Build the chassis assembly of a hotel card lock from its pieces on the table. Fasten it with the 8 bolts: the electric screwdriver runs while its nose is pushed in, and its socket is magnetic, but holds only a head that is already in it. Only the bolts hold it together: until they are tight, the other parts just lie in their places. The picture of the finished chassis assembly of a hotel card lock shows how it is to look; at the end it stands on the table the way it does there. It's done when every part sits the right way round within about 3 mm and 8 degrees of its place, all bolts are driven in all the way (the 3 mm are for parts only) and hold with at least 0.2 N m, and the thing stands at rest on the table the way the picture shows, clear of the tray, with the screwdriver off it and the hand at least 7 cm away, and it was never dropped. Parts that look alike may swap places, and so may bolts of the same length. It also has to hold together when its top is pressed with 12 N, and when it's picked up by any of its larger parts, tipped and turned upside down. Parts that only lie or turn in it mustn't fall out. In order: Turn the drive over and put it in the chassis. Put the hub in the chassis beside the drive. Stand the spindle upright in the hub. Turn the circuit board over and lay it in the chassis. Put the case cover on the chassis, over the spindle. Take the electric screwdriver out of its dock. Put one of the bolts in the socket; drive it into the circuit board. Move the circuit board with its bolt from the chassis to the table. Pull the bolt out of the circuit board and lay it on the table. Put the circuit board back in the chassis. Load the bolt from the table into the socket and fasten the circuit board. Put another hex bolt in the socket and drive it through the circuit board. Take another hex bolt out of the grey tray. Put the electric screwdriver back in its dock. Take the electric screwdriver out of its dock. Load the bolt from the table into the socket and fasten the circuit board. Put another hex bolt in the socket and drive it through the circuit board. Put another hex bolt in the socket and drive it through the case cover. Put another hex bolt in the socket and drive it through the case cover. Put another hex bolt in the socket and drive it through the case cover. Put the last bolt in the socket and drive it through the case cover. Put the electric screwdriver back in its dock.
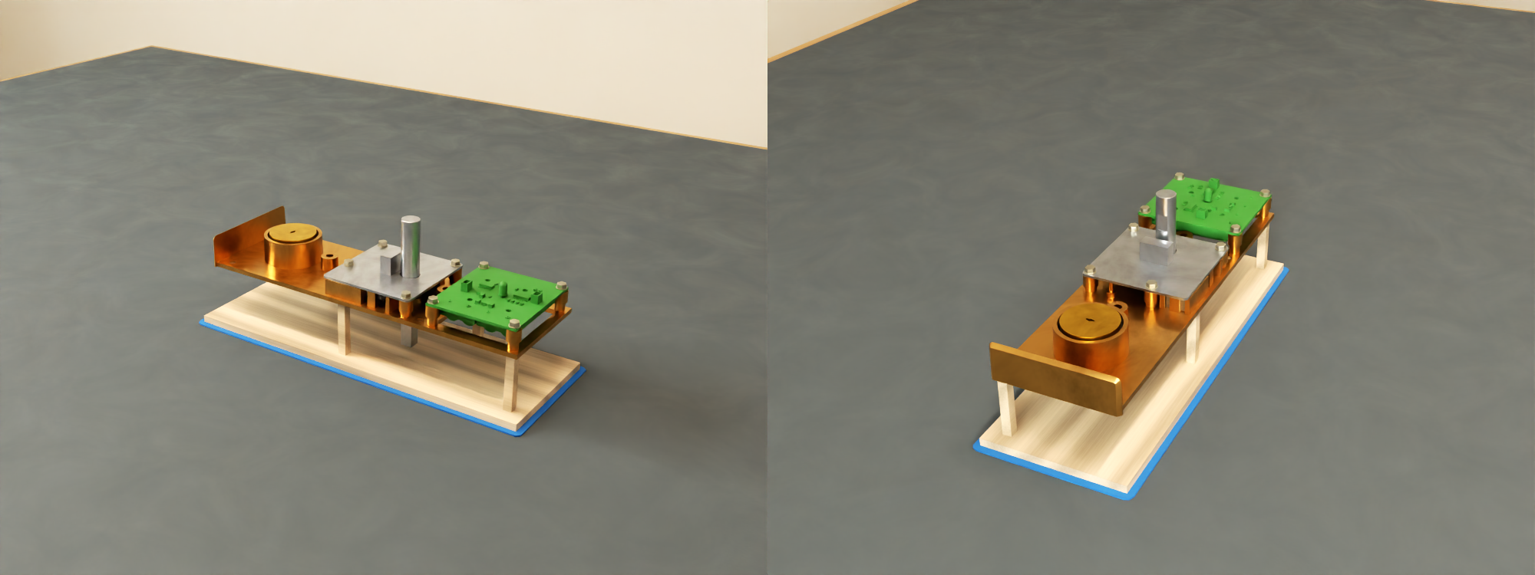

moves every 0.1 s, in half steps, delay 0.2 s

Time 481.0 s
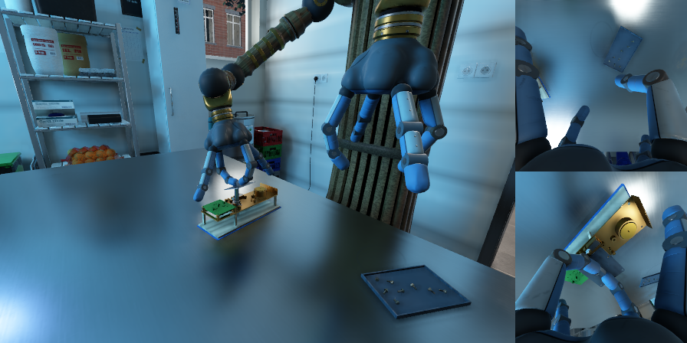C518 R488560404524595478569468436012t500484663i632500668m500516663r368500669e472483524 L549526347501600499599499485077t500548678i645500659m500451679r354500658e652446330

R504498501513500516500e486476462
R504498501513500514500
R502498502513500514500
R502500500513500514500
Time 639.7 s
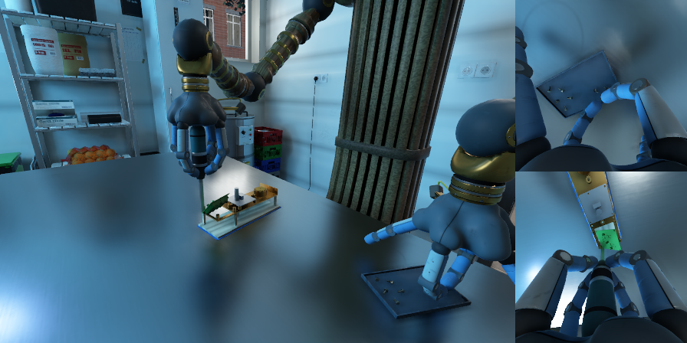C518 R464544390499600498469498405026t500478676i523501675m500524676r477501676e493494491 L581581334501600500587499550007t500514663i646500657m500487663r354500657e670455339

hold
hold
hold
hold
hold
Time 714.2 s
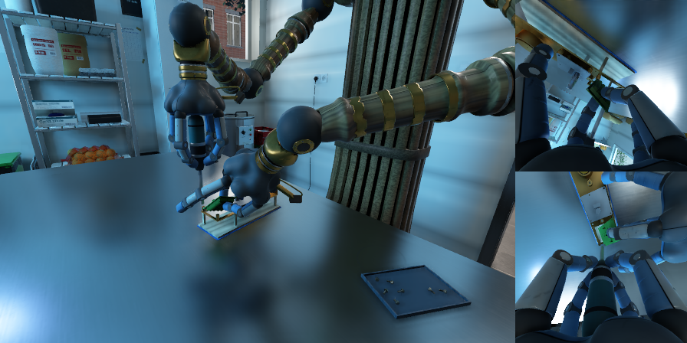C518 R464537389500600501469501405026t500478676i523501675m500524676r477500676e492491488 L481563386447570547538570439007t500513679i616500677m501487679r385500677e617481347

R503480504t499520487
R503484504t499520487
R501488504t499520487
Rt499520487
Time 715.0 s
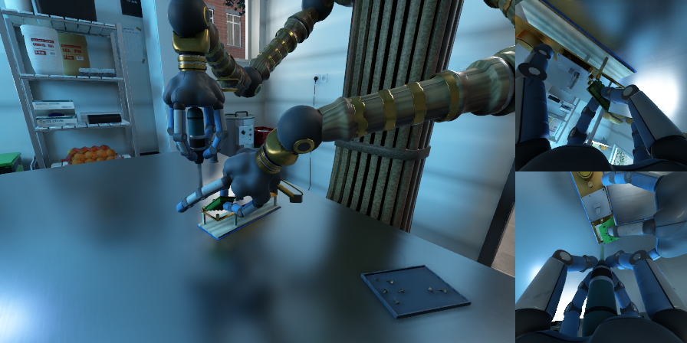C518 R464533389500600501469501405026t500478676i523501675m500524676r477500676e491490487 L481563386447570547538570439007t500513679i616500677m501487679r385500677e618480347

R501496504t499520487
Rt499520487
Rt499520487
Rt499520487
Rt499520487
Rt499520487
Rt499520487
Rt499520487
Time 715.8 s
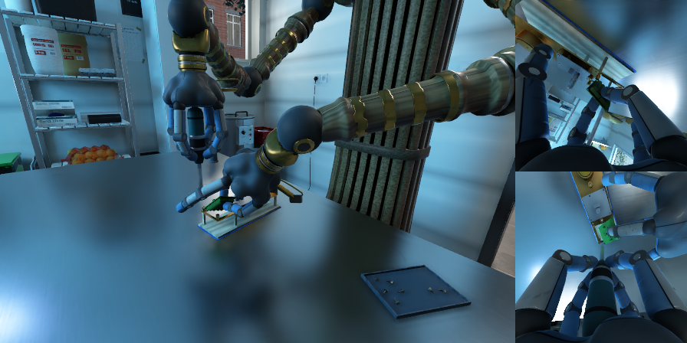C518 R464533389500600501469501405026t500478676i523501675m500524676r477500676e491490487 L481563386447570547538570439007t500513679i616500677m501487679r385500677e617481347

Rt499520487
Rt499520487
Rt499520487 Lm498510495
Rt499520487
Rt499520487
Rt499520487
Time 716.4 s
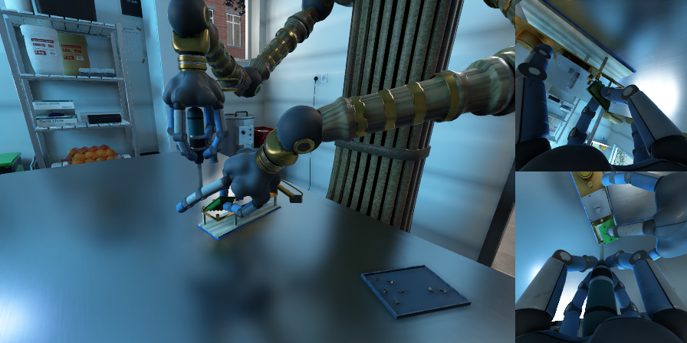C518 R464533389500600501469501405026t500478676i523501675m500524676r477500676e491490487 L481563386447570547538570439007t500513679i616500677m500487679r385500677e617481347

Rt499520487 Lm499510494
Rt499520487
Rt499520487
Rt499520487
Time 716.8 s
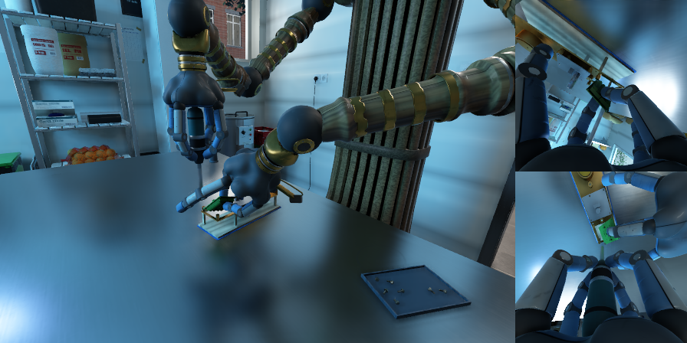C518 R464533389500600501469501405026t500478676i523501675m500524676r477500676e491490487 L481563386447570547538570439007t500513679i616500677m500487679r385500677e617481347

Rt499520487
Rt499520487
Rt499520487
Rt499520487
Rt499520487
Rt499520487 Lt500493496
Rt499520487
Rt499520487m500463473
Rt499520487
Rt499520487
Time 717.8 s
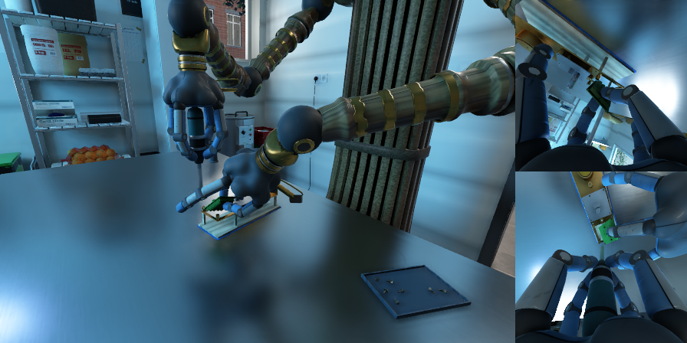C518 R464533389500600501469501405026t500478676i523501675m500524676r477500676e491490487 L481563386447570547538570439007t500513678i616500677m500487679r385500677e617481347

Rt499520487
Rt499520487
Rt499520487
Rt499520487 Lm500510495
Rt499520487
Rt499520487
Rt499520487
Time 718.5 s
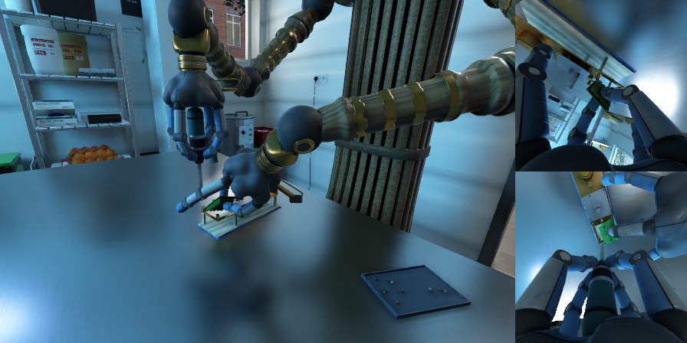C518 R464533389500600501469501405026t500478676i523501675m501524676r477500676e491490487 L481563386447570547538570439007t500513678i616500677m500486679r385500677e617481347

Rt499520487 Lm499510494
Rt499520487
Rt499520487
Rt499520487
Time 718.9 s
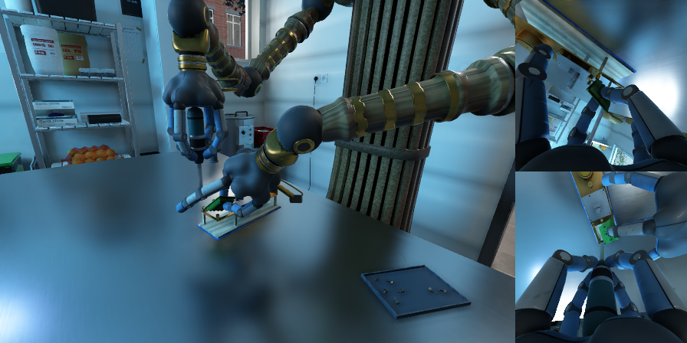C518 R464533389500600501469501405026t500478676i523501675m501524676r477500676e491490487 L481563386447570547538570439007t500513678i616500677m500487679r385500677e617481347

Rt499520487
Rt499520487
Rt499520487
Rt499520487
Rt499520487
Rt499520487
Rt499520487
Rt499520487
Rt499520487
Rt499520487
Rt499520487
Rt499520487
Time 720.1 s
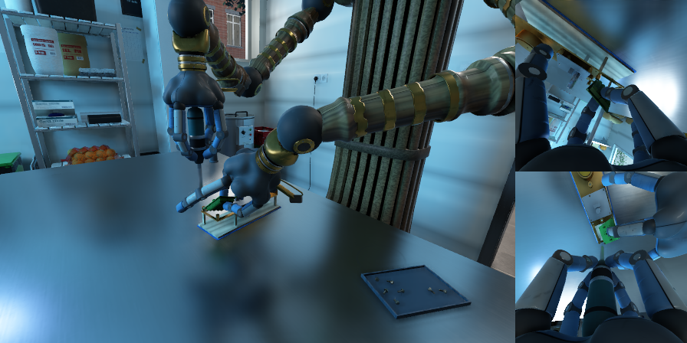C518 R464533389500600501469501405026t500478676i523501675m501524676r477500676e491490487 L481563386447570547538570439007t500513678i616500677m500487679r385500677e617481347

Rt499520487
Rt499520487
Rt499520487
Rt499520487
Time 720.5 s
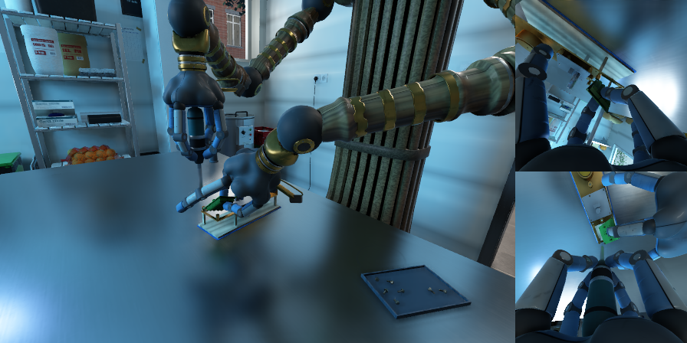C518 R464533389500600501469501405026t500478676i523501675m501524676r477500676e491490487 L481563386447570547538570439007t500513678i616500677m500487679r385500677e617481347

Rt499520487
Rt499520487
Rt499520487
Rt499520487
Rt499520487
Rt499520487
Rt499520487
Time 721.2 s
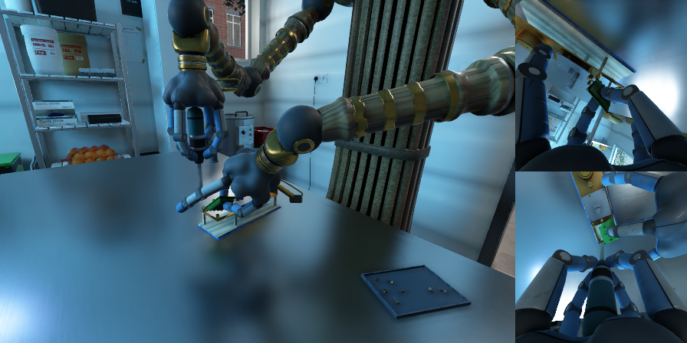C518 R464533389500600501469501405026t500478676i523501675m501524676r477500676e491490487 L481563386447570547538570439007t500513678i616500677m500487679r385500677e617481347

Rt499520487
Rt499520487
Rt499520487
Rt499520487
Rt499520487
Rt499520487
Rt499520487
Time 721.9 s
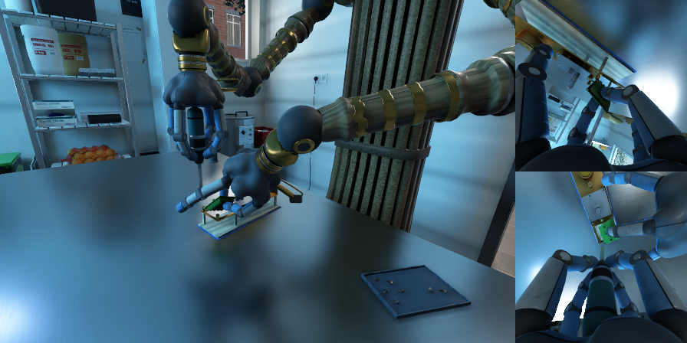C518 R464533389500600501469501405026t500478676i523501675m501524676r477500676e491490487 L481563386447570547538570439007t500513678i616500677m500487679r385500677e617481347

Rt499520487
Rt499520487
Rt499520487 Lm498510495
Rt499520487
Rt499520487
Rt499520487 Lm499510494
Rt499520487
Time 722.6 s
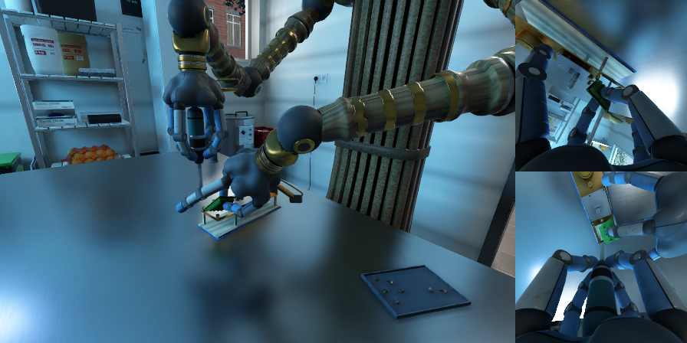C518 R464533389500600501469501405026t500478676i523501675m501524676r477500676e491490487 L481563386447570547538570439007t500513678i616500677m500486679r385500677e617481347

Rt499520487
Rt499520487
Rt499520487
Rt499520487
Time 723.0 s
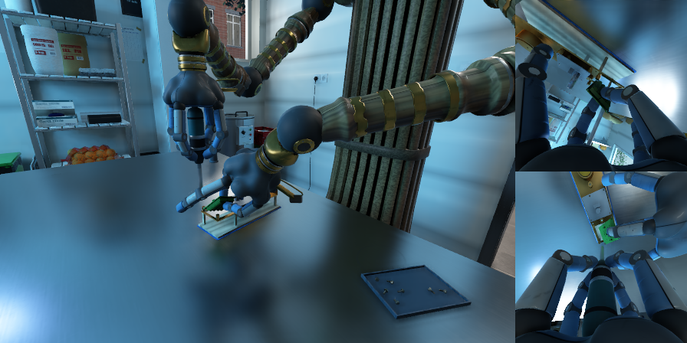C518 R464533389500600501469501405026t500478676i523501675m501524676r477500676e491490487 L481563386447570547538570439007t500513678i616500677m500486678r385500677e617481347

Rt499520487
Rt499520487
Rt499520487
Rt499520487
Rt499520487
Rt499520487
Rt499520487
Rt499520487
Rt499520487 Lm500510495
Rt499520487i468502478m499463474
Rt499520487
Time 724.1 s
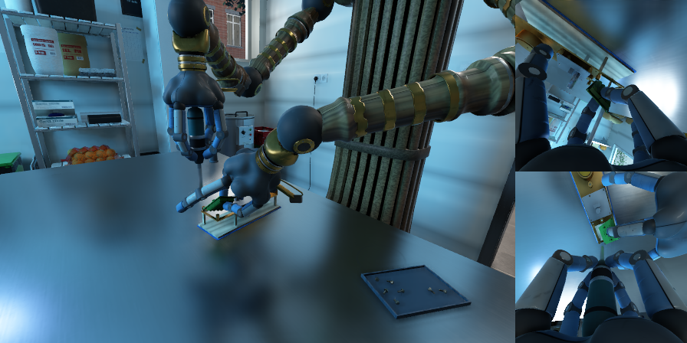C518 R464533389500600501469501405026t500478676i523501675m501524676r477500676e491490487 L481563386447570547538570439007t500513678i616500677m500486679r385500677e617481347

Rt499520487
Rt499520487m499463473
Rt499520487i468501478 Lm499510494
Rt499520487
Rt499520487
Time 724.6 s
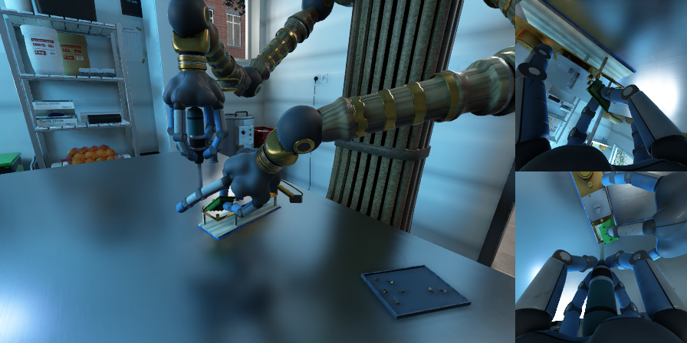C518 R464533389500600501469501405026t500478676i523501675m500524676r477500676e491490487 L481563386447570547538570439007t500513678i616500677m500486679r385500677e617481347

R501494504t499520487
R501488504t499520487
R501480504t499520487
R501470504t499520487
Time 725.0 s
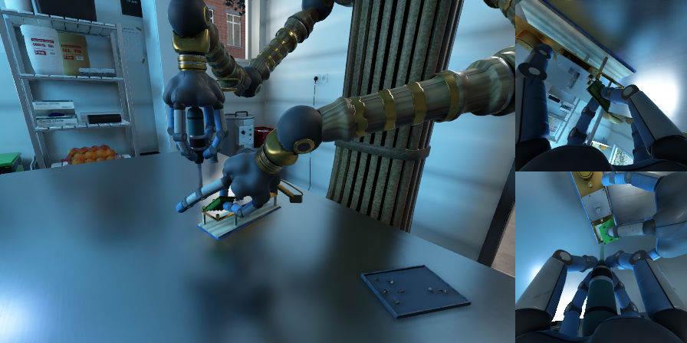C518 R464533389500600501469501405026t500478676i523501675m500524676r477500676e491490487 L481563386447570547538570439007t500513678i616500677m500486678r385500677e617481347

R503462506t499520487 L502496502
R505458513t499520487 L502494502
R505458526t499520487e487492507 L502490502
R506464544502502500500t499520487e469490530 L502486500
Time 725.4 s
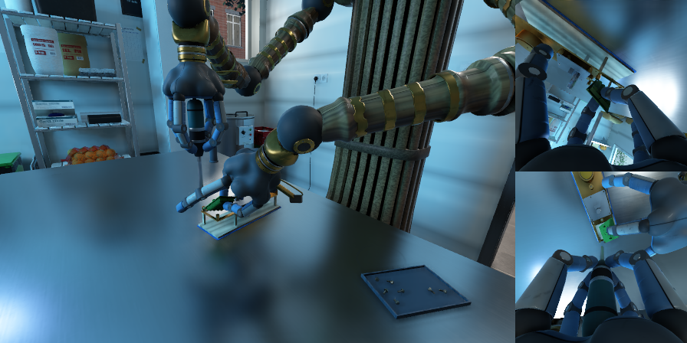C518 R465527390500600501469501405026t500478676i523501675m500524676r477500676e490489487 L481563386447570547538570439007t500513678i616500677m500486678r385500677e618480347

R512470561502504500500t499520487e450482555 L502484500
R515476577t499520487e443478574 L502482500
R517480586502504498500t499520487e447478584 L504478499
R518482590t499520487m500463473e453478583 L504474499
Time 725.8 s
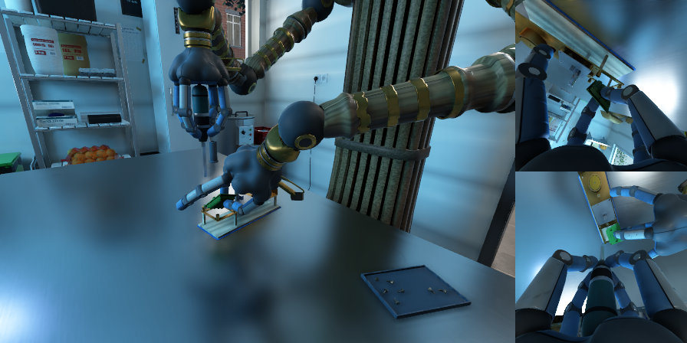C518 R467520400499600501468501405026t500478676i523501675m500524676r477500676e481487499 L482560386447570547538570439007t500513678i616500677m500486678r385500677e619479345

R520482592504504497500t499520487e459480581 L504472499
R520480590504506497500t499520487e464478578 L504470499
R521482586t499520487e471478573 L504468497
R517484578504504497500t499520487e472474567 L507470495502500498500
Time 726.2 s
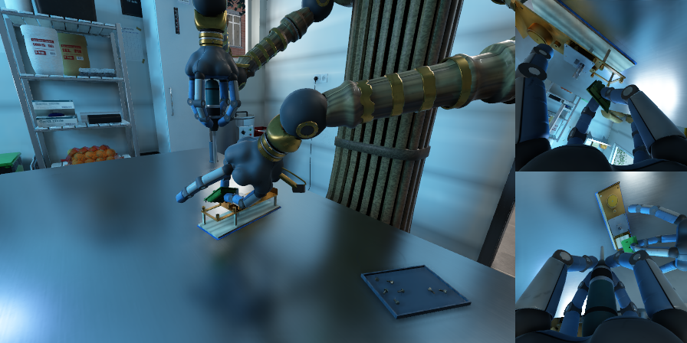C518 R471517419498600501465501406026t500478676i523501675m501524676r477500676e473483518 L482555385447571547539569439007t500513678i616500677m500486678r385500677e620476343

R515486564t499520487e472468556 L513476491504502497500
R511488545504502497500t499520487e477470539 L521484484507504497500
R508492529t499520487e484478521 L530490476509504494500
Rt499520487 L539498468511504492500
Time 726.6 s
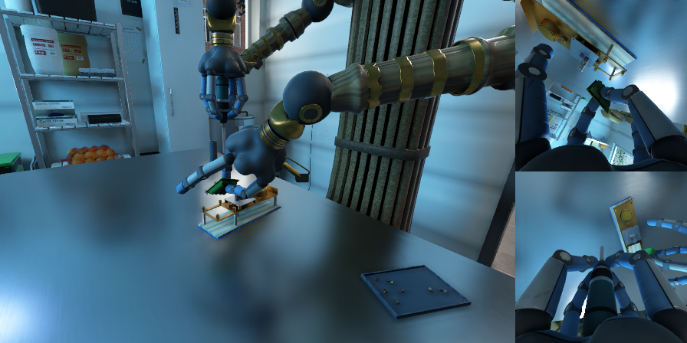C518 R474514434498600502463501407026t500478676i523501675m501524676r477500676e468478532 L484549383448571549539570440007t500513678i616500677m500486678r385500677e622474342

Rt499520487 L544500465512504489500
Rt499520487 L544502465512504489500e508498498
Rt499520487 L544502467512504489500
R501496504t499520487 L544502467512506489500
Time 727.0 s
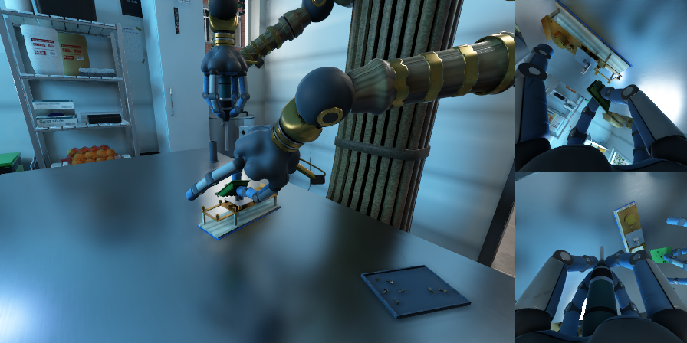C518 R475514436499600503462503407026t500478676i523501675m501524676r477500676e467477533 L493549376454569556542572445007t500513678i616500677m500486678r385500677e626474341

Rt499520487 L544502467513506491500
Rt499520487 L544502465513504491500e498496498
Rt499520487 L541506468510504490500
Rt499520487 L533512473508504490500m499510495
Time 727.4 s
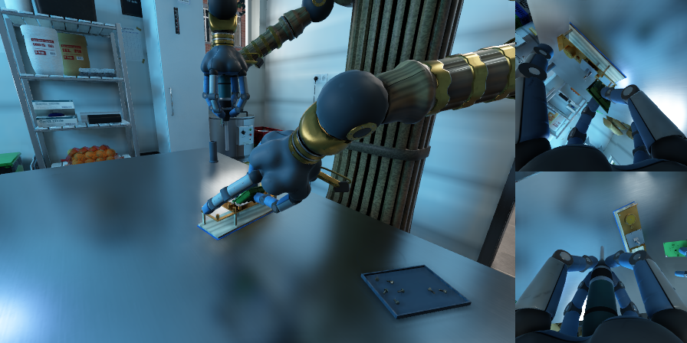C518 R475513436500600503462503407026t500478676i523501675m501524676r477500676e467477533 L503550368461567564546574451007t500513678i616500677m500487678r385500677e629474341

Rt499520487 L527518482507504493500
Rt499520487 L517526491
Rt499520487 L509532496502502498500
Rt499520487 L504536501
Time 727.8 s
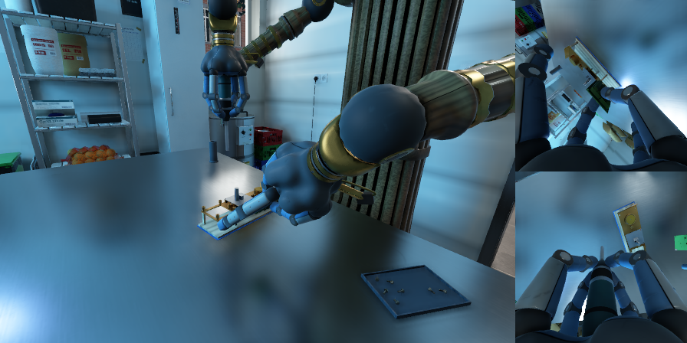C518 R475514436500600503462503407026t500478676i523501675m501524676r477500676e467477533 L510553362467565569549574454007t500513678i616500677m500486679r385500677e628475342

Rt499520487 L502536502e479512508
Rt499520487 L500536502
Rt499520487 L500536500
Rt499520487 L500532502
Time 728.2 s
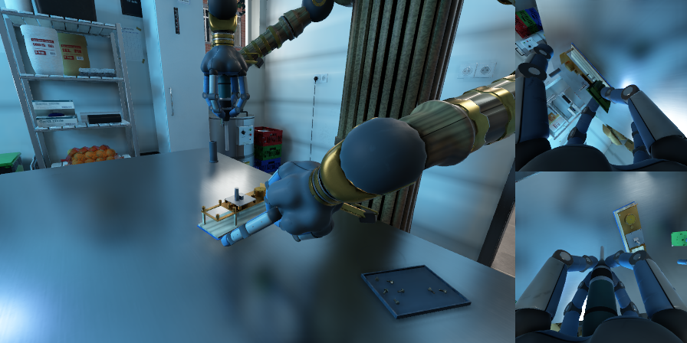C518 R475514436500600503462503407026t500478676i523501675m501524676r477500676e467477533 L510562362468564570549574454007t500513678i616500677m500486679r385500677e625478344

Rt499520487 L501526504
Rt499520487 L501518504
Rt499520487 L503510504
Rt499520487
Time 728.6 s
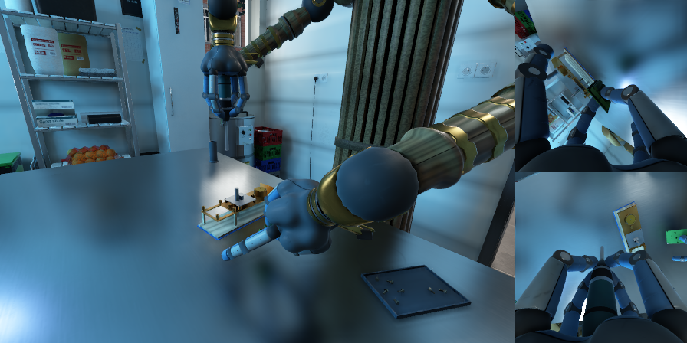C518 R475513436500600503462503407026t500478676i523501675m501524676r477500676e467477533 L510569362468564570549574454007t500513678i616500677m500486679r385500677e622481347

Rt499520487
Rt499520487
Rt499520487
Rt499520487
Rt499520487
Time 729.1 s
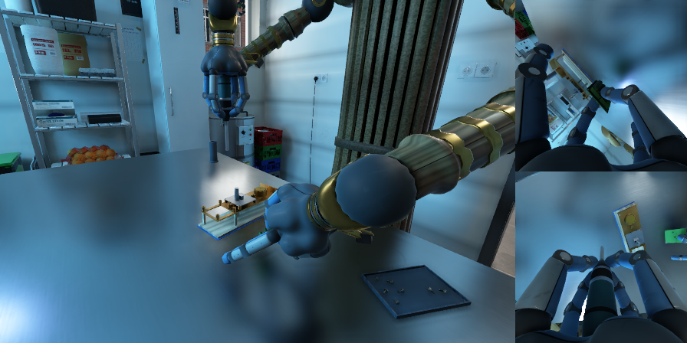C518 R475514436500600503462503407026t500478676i523501675m501524676r477500676e467477533 L510570362468564569549574454007t500513678i616500677m500486679r385500677e622481347

Rt499520487
Rt499520487
Rt499520487 Lt500494497
Rt499520487m499463473
Rt499520487
Rt499520487
Rt499520487
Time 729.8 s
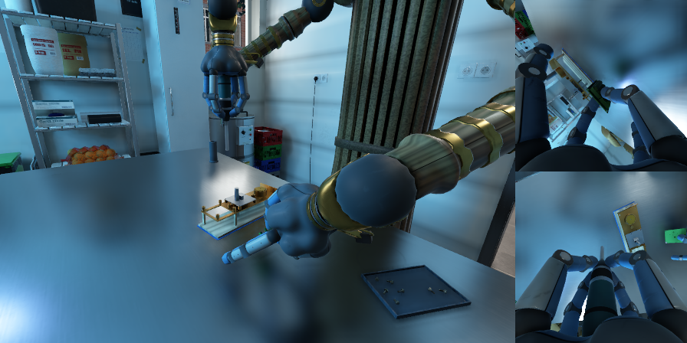C518 R475514436500600503462503407026t500478676i523501675m500524676r477500676e467477533 L510570362468564569549574454007t500513679i616500677m500487679r385500677e622481347

Rt499520487r534503476
Rt499520487
Rt499520487
Rt499520487
Rt499520487
Rt499520487
Rt499520487
Rt499520487
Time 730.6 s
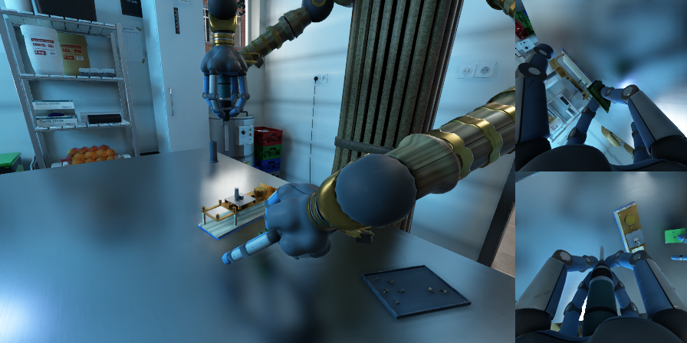C518 R475514436500600503462503407026t500478676i523501675m500524676r477500676e467477533 L510570362468564569549574454007t500513679i616500677m500487679r385500677e622481347

Rt499520487
Rt499520487
Rt499520487
Rt499520487 Lm500510494
Rt499520487
Rt499519487
Rt499519487
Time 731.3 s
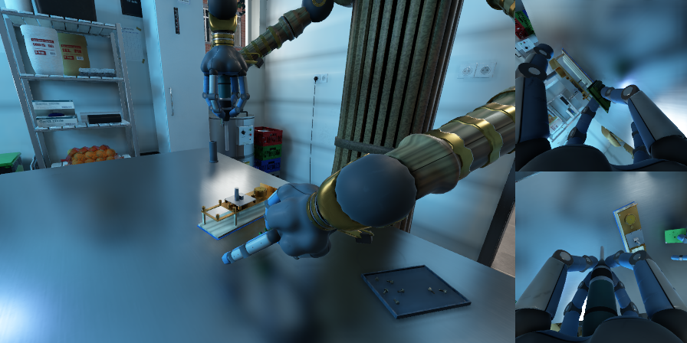C518 R475514436500600503462503407026t500478676i523501675m500524676r477500676e467477533 L510570362468564569549574454007t500513679i616500677m500487678r385500677e622481347

Rt499519487
Rt499519488
Rt499519488
Rt499519488
Rt499519488 Lt500493496m499509495
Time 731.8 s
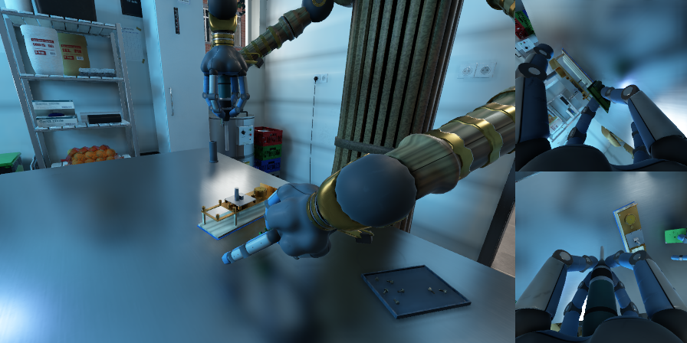C518 R475514436500600503462503407026t500478676i523501675m500524676r477500676e467477533 L510570362468564569549574454007t500513679i616500677m500487678r385500677e622481347

Rt499519488
Rt499519488
Rt499519488
Rt499519488
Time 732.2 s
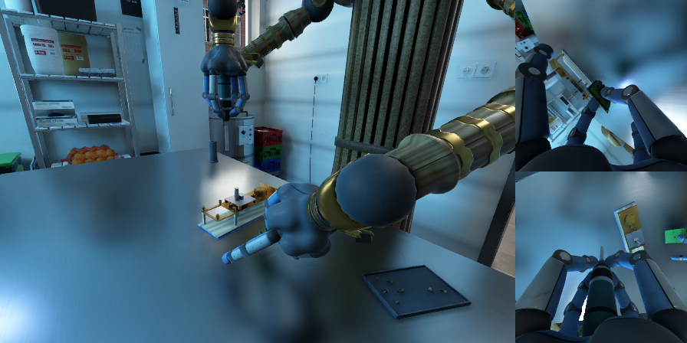C518 R475514436500600503462503407026t500478676i523501675m500524676r477500676e467477533 L510570362468564569549574454007t500513678i616500677m500487678r385500677e622481347

Rt499519488
Rt499519488
Rt499519488m500463473
Rt499519488
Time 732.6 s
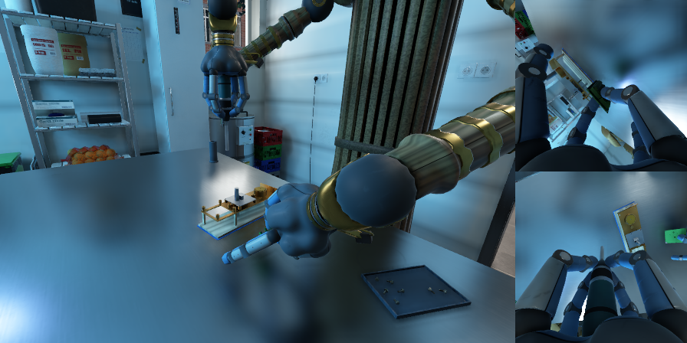C518 R475514436500600503462503407026t500478676i523501675m500524676r477500676e467477533 L510570362468564569549574454007t500513678i616500677m500487678r385500677e622481347

Rt499519488
Rt499519488
Rt499519488
Rt499519488
Rt499519488
Rt499519488
Rt499519488
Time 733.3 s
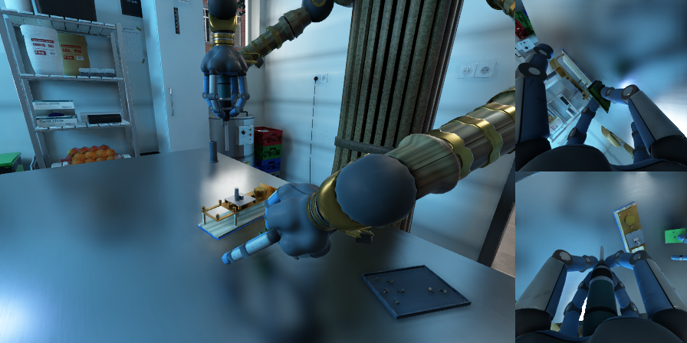C518 R475514436500600503462503407026t500478676i523501675m501524676r477500676e467477533 L510570362468564569549574454007t500513678i616500677m500487678r385500677e622481347

Rt499519488
Rt499519488
Rt499519488
Rt499519488
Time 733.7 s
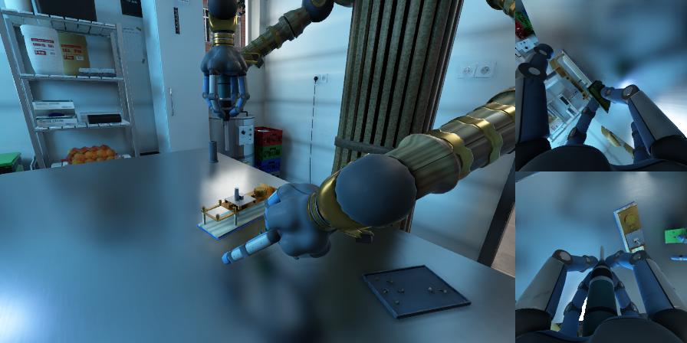C518 R475514436500600503462503407026t500478676i523501675m501524676r477500676e467477533 L510570362468564569549574454007t500513678i616500677m500487678r385500677e622481347

Rt499519488
Rt499519488
Rt499519488i468502477
Rt499519488
Rt499519488
Rt499519488
Rt499519488m499463473
Rt499519488
Rt499519488
Rt499519488
Rt499519488
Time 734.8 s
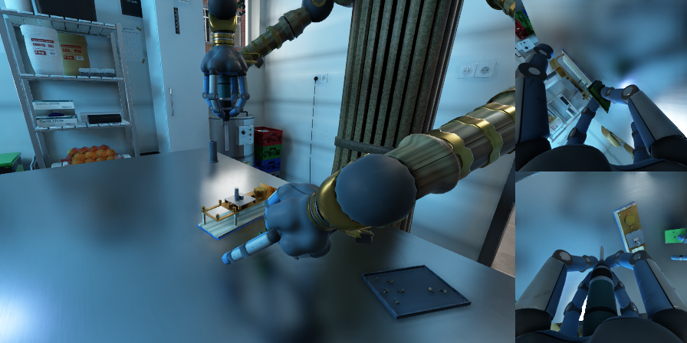C518 R475514436500600503462503407026t500478676i523501675m500524676r477500676e467477533 L510570362468564569549574454007t500513678i616500677m500487678r385500677e622481347

Rt499519488
Rt499519488
Rt499519488
Rt499519488
